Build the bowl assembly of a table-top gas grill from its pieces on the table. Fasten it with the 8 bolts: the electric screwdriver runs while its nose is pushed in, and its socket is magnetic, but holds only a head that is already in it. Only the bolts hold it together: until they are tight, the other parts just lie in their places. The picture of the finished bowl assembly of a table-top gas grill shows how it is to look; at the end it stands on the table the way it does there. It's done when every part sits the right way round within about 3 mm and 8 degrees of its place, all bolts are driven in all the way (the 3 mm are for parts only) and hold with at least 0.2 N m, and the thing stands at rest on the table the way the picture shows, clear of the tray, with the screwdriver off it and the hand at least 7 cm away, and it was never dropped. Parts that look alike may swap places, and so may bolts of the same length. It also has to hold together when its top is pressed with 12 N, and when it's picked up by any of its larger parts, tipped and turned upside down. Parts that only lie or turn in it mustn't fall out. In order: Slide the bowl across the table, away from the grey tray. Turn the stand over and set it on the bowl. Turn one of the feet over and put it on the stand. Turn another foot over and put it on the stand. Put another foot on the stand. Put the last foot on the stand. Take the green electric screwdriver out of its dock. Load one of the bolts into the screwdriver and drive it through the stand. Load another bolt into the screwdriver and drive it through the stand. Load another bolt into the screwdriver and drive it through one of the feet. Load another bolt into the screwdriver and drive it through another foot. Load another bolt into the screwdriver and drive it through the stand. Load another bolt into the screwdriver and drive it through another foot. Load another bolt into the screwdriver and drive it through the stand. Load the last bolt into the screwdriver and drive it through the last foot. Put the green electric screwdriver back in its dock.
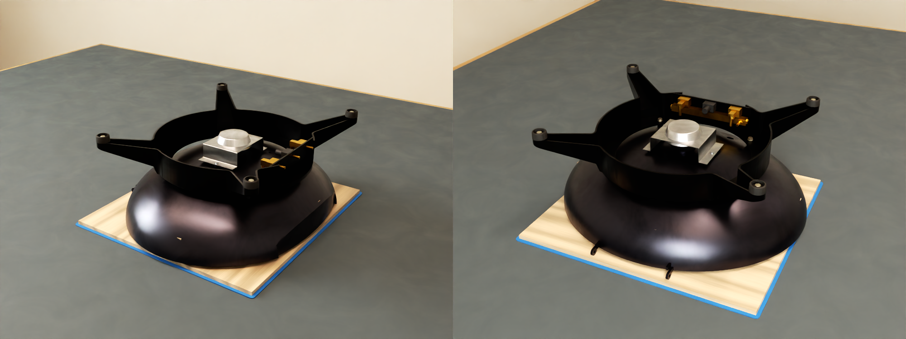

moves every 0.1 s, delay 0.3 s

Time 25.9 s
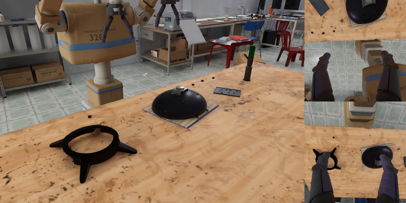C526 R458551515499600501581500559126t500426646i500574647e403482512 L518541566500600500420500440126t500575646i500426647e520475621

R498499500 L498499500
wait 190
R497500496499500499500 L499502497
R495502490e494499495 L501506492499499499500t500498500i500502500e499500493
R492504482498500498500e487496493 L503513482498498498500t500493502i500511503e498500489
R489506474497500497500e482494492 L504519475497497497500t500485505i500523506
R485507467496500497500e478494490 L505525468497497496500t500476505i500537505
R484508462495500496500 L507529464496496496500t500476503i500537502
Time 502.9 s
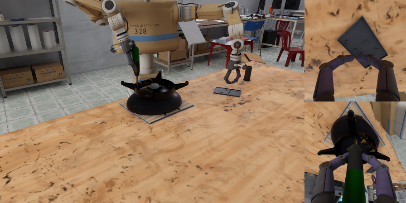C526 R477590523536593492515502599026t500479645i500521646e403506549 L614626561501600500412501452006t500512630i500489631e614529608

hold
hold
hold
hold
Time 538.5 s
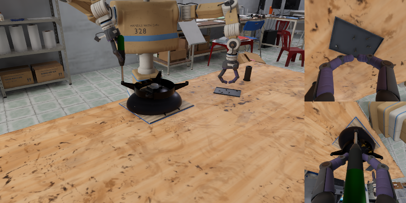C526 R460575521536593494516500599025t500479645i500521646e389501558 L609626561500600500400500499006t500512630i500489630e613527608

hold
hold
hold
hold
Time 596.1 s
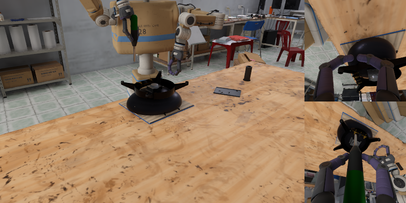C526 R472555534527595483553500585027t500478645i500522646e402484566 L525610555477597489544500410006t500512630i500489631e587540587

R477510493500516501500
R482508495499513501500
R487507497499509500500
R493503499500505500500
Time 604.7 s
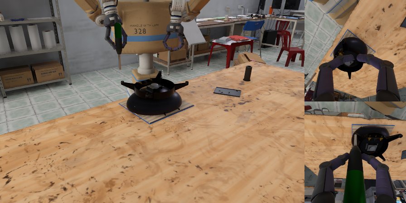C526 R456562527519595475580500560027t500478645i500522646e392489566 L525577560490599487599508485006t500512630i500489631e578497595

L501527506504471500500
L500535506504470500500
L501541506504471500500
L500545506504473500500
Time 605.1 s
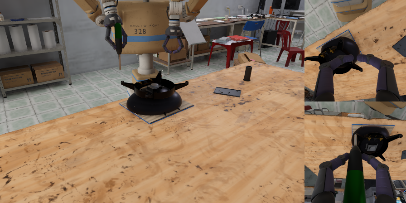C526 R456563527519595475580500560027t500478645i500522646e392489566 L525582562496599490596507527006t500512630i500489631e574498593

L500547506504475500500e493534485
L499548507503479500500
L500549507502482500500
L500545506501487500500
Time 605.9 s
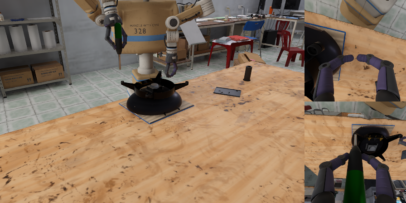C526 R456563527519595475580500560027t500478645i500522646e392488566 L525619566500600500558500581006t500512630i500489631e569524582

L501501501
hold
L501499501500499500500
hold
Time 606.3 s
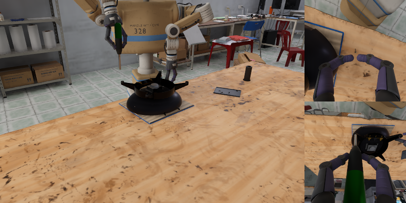C526 R456563527519595475580500560027t500478645i500522646e392488566 L525627566500600500555500583006t500512630i500489631e568530581

hold
hold
hold
hold
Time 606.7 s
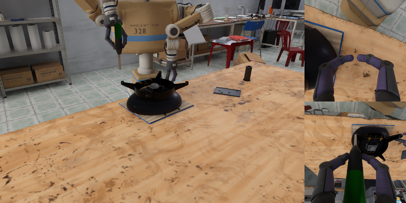C526 R456563527519595475580500560027t500478645i500522646e392488566 L525627566500600500555500584006t500512630i500489631e569530581

hold
hold
Ri500460478
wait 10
L500502501
L501508501
L501514501
L501518500
L501518500
L502515500
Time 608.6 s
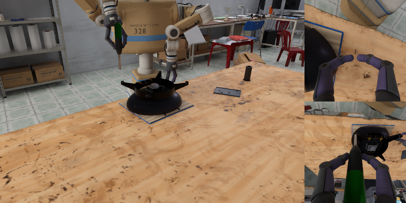C526 R456563527519595475580500560027t500478645i500521646e392488566 L525630566500600500555500584006t500512630i500489631e568531581

L501511501
L500507501
L500504501
L500502501
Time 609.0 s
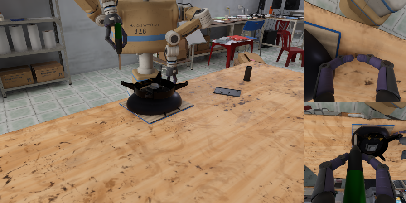C526 R456563527519595475580500560027t500478645i500521646e392488566 L526637565500600500555500584006t500512630i500489631e567537581

L501501501
hold
hold
hold
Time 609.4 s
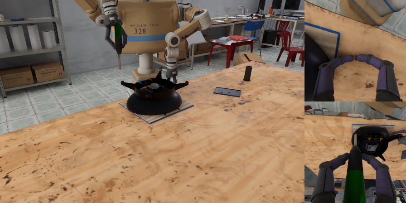C526 R456562527519595475580500560027t500478645i500521646e392488566 L525639565500600500555500584006t500512630i500489630e567539581

hold
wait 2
Lt500499501
hold
hold
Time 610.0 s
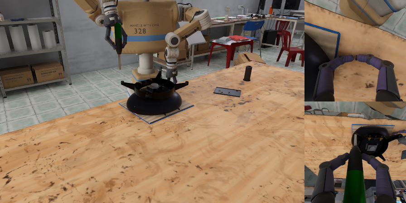C526 R456563527519595475580500560027t500478645i500521646e392489566 L525639565500600500555500584006t500512630i500489630e567539581

Lt500500501
hold
Li500499501
hold
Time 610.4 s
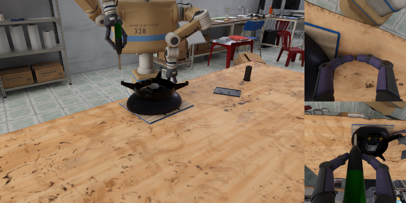C526 R456563527519595475580500560027t500478645i500521646e392489566 L526639565500600500555500584005t500511630i500489630e567539581

Lt500501501
Lt500496501i500504501
Lt500496500
Lt500496500i500505500
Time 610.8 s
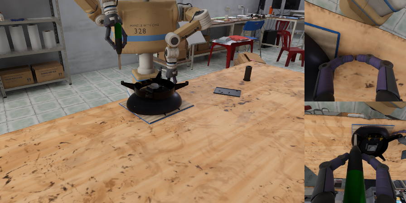C526 R456563527519595475580500560027t500478645i500521646e392489566 L526639565500600500555500584005t500511630i500489630e567539581

Li500502500
Lt500499499i500504498
Lt500498499i500504498
Li500505498
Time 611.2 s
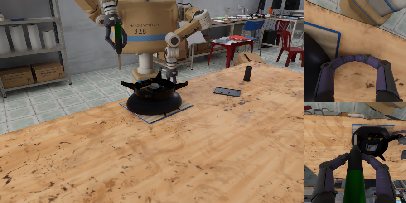C526 R456563527519595475580500560027t500478645i500521646e392489566 L525639565500600500555500584000t500507630i500493630e567539581

Lt500498499i500505498
Lt500497498i500506497
Rt500526489 Li500507497
Lt500496498i500507496
Li500508496
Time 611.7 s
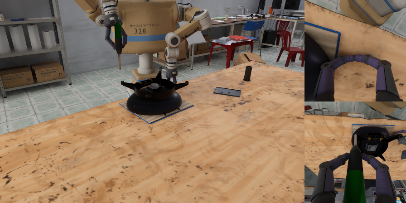C526 R456563527519595475580500560027t500478645i500521646e392488566 L525639565500600500555500584000t500507629i500493630e567539581

Lt500495497i500509495
Rt500527488 Li500510495
Lt500494496i500510494
hold
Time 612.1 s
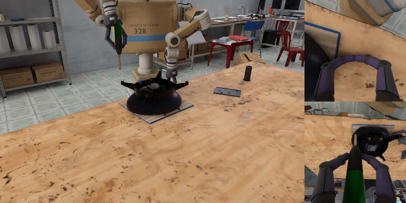C526 R456563527519595475580500560027t500478646i500521646e392488566 L525639565500600500555500584000t500507629i500493630e567539581

hold
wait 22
L501499502
L501496502
L501493502
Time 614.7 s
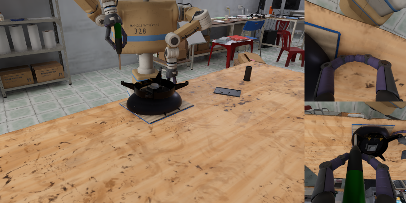C526 R456563527519595475580500560027t500478646i500521646e392488566 L526639565500600500555500584000t500507629i500493630e567539581

L500486502499501501500i500510494
L500476501498503502500
L501466500497505503500
L501457500496508505500
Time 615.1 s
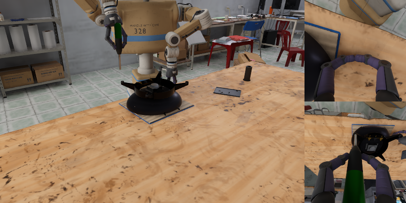C526 R456563527519595475580500560027t500478646i500521646e392488566 L526638565500600500555500584000t500507629i500493630e567538581

L501452499493511506500e523466510
Re501501499 L501447498491514508500
L501445499488518509500
L501446498486520510500
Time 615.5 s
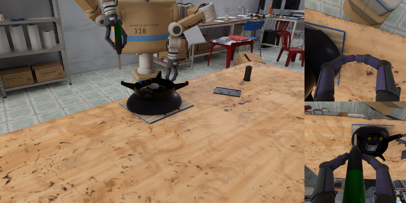C526 R456563527519595475580500560027t500478646i500521646e392489566 L525623565494600495561508578000t500507629i500493630e573530582

L501453499484521509500
L501456497482521509500
R503497502 L501462497481520508500
R507497504499499500500 L501468497480520508500
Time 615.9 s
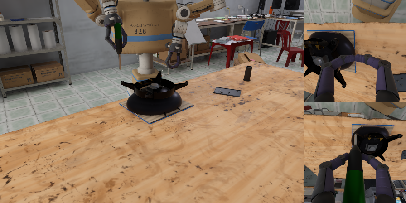C526 R456563527519595475580500560027t500478646i500521646e392489566 L525604563481596482575526561000t500507629i500493630e586515589

R516497507499498500500 L500473498479519507500
R526497512500496500500 L501477498477519506500
R535496516500495500500 L501482498477518505500
R542497519500494500500 L501487497475517504500
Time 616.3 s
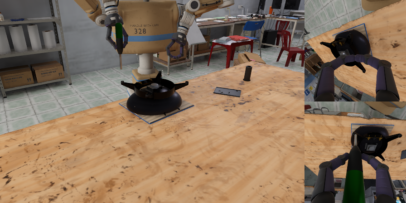C526 R457562528519595474580500560027t500478646i500521646e393488566 L525586561460584464584550522000t500507629i500493630e601512600

R546497521500493500500e539490497 L500493497474516504500t500494497
R547496521500493500500 L499498498474514503500
R546495521500493499500 L499503498473513502500e520546527
R545495522500493499500 L498508497472512502500
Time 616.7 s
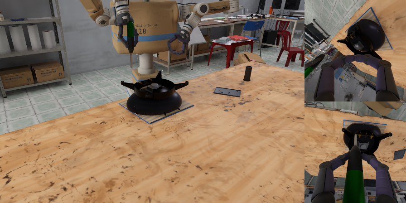C526 R470562533520595475576500565027t500478646i500521646e403486563 L524580559446569452582556489000t500507629i500493630e613521610

R544496521500493499500 L499514496471511501500
R545497520500493499500 L499521496470509501500
R546496519500493499500e541501509 L500527496470507501500
R545495519500493500500 L499533495471505500500
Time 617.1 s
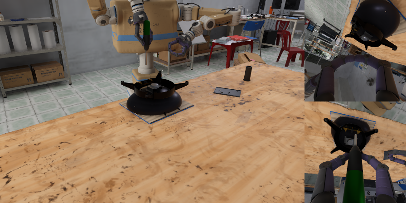C526 R491561542523595478569500573027t500478646i500521646e419482563 L524581557433544441574546451000t500506629i500493630e621538620

R542495519500493500500 L498536496472504500500e486545508
R537496518500494499500 L497536498474503500500i500510494
R530498515499495499500 L497532501479502500500
R521498512499496499500 L497522501485501500500
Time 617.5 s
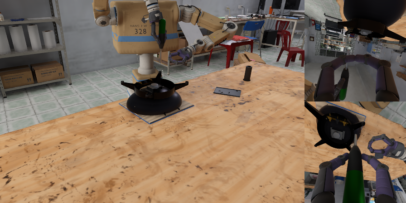C526 R511560549524595481561500579027t500478646i500521646e437482566 L524592555427519435568521430000t500506629i500494630e621560629

R511497507500498499500 L498509501491500500500
L498499501
R499498502 L498495501
hold
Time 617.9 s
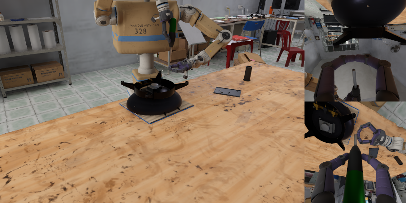C526 R523560555526595482556501583027t500478646i500521646e448483570 L524603555425502434566502425000t500506629i500494630e615573630

L499497501
hold
hold
hold
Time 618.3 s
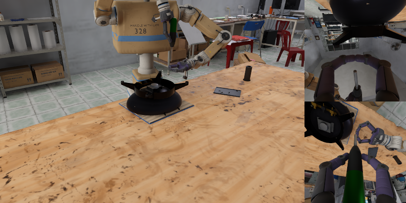C526 R523560555526595482556500583027t500478646i500521646e449483570 L523602555425501434566500425000t500506629i500494630e614574631

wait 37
R499499501
R500504501
R501509501
R502513501
R502513501
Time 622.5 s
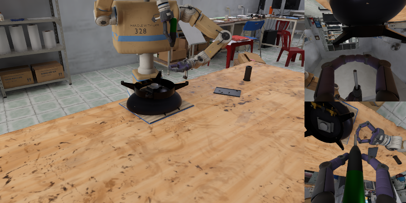C526 R523560555526595482556500583027t500478646i500521646e449483570 L523602555425501434566501425000t500506629i500494630e615574631

R500511501
R499508501
R498506501
R498504501
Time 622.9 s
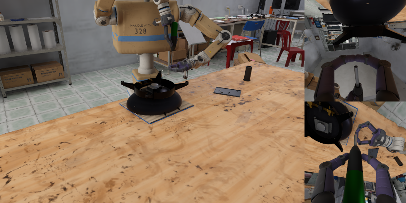C526 R525566555526595482556500583027t500478646i500521646e451486569 L523602555425501434566501425000t500506629i500494630e615574631

R498503502
R498503502
R498502502
R498501501
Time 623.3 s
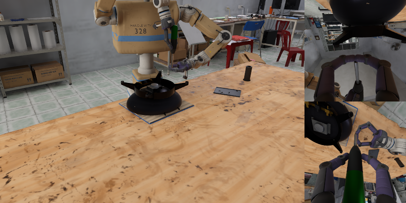C526 R525569555526595482556500583027t500478646i500521646e452487567 L523602555425501434566501425000t500506629i500494630e615574631

Ri500461478 L499497500499500500500
hold
R498500501
hold
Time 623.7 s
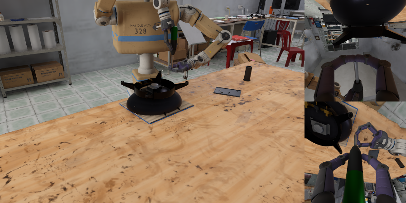C526 R525571556526595482556500583026t500478646i500521646e452488567 L523602555425501434566501425000t500506629i500494630e615574631

hold
hold
hold
hold
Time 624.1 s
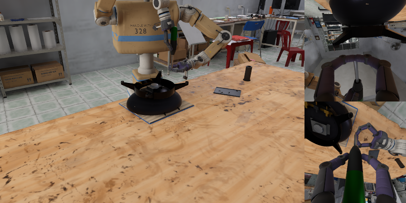C526 R525571555526595482556500583026t500478646i500521646e452488567 L523602555425500434566500425000t500506629i500494630e614574631

hold
R499498500
R499498500500498500500
R499498500500491499500e496500498
R498498500500484499500
R497498499500481499500
R497499499501479499500
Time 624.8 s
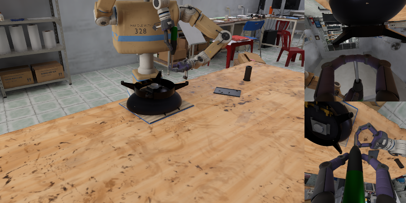C526 R525571555526595482555500584026t500478646i500521646e452488567 L523602555425500434566500425000t500506629i500494630e614574631

R498499499501479499500
R499498499501480500500
R499498499500480500500
R500498500500480499500
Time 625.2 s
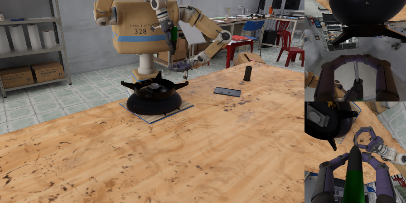C526 R524571555531595492529499596026t500478646i500521646e448488564 L523602555425500434566500425000t500506629i500494630e615574631

R499499500500479499500
R499499500501480499500
R498498501501480499500e502502499
R498498500500480499500
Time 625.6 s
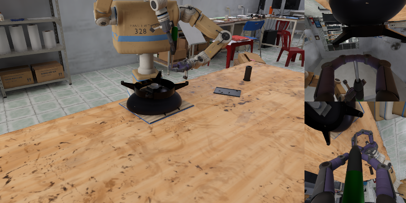C526 R525571555533595500504498600026t500478646i500521646e446490562 L524602555425500434566500425000t500506629i500494630e615574631

R498497500500480499500
R498498499500480499500
R499498498500480499500
R499498499501482500500
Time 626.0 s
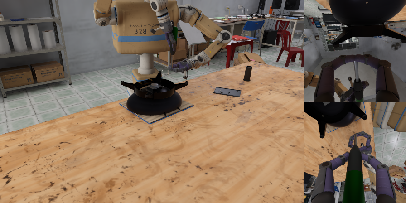C526 R525571555532594512472498596026t500478646i500521646e446491561 L523602555425500434566500425000t500506629i500494630e615574631

R499499500500489500500
R499499501
hold
hold
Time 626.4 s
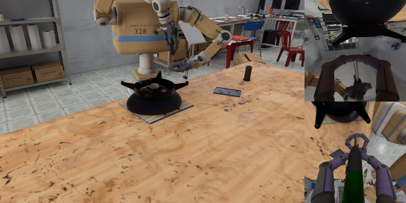C526 R524571554528594521448496585026t500478646i500521646e449492561 L523602555425500434566500425000t500506630i500494630e615574631

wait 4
R498497501
R498496501
hold
hold
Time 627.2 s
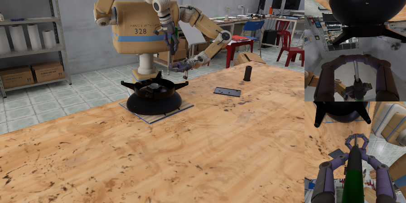C526 R525571554528594521447497585026t500478646i500521646e449492561 L523602555425500434566500425000t500506630i500494630e615574631

R499497501
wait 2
Lt500495496i500509494
Lt500498498i500504497
Lt500501500i500499500
Lt500503500i500497500
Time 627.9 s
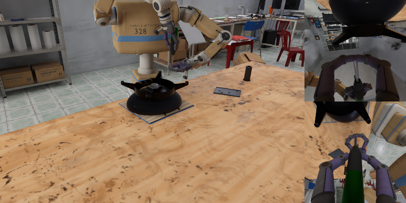C526 R525571554527594520447497585026t500478646i500521646e449492561 L523602555425500434566500425000t500506630i500494630e615574631

Lt500504500i500496500
hold
hold
R498497501
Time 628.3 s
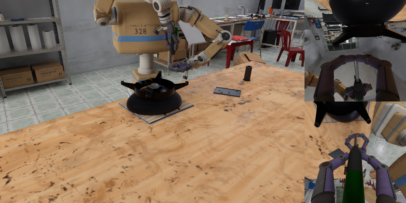C526 R525571554528594520447497585026t500478646i500521646e449492561 L524602555425500434566500425000t500508629i500493630e615574631

R498495501
R499492501
R499489501
R499487501
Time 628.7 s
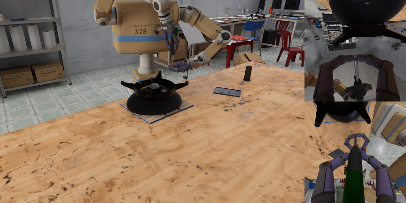C526 R525571554528594520447497585026t500478646i500521646e449492561 L523602555425500434566500425005t500511630i500490630e615574631

R499487500
R499491500
hold
R498497501
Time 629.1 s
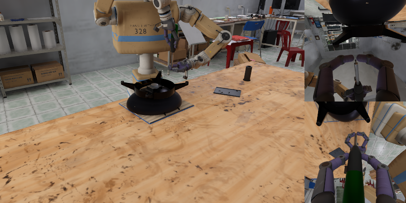C526 R525567554528594520447497585026t500478646i500521646e449490563 L523602555425500434566500425005t500511630i500490630e615574631

hold
hold
hold
hold
hold
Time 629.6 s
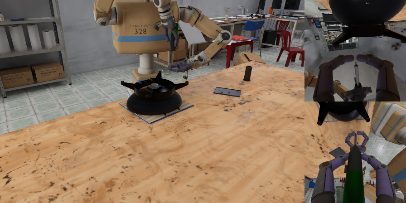C526 R525566554528594520447497585026t500478646i500521646e449490563 L523602555425500434566500425005t500511630i500490630e615574631

hold
hold
hold
hold
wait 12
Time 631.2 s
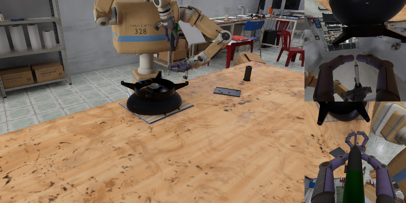C526 R525566554528594520447497585026t500478646i500521646e449490563 L523602555425500434566500425005t500511630i500490630e615574631

hold
hold
hold
hold
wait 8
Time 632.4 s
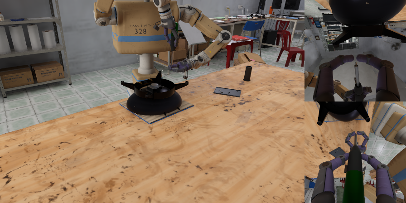C526 R525566554528594520447497585026t500478646i500521646e449490563 L523602555425500434566500425005t500511630i500490630e615574631

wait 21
Ri500462479
hold
hold
hold
hold
hold
hold
hold
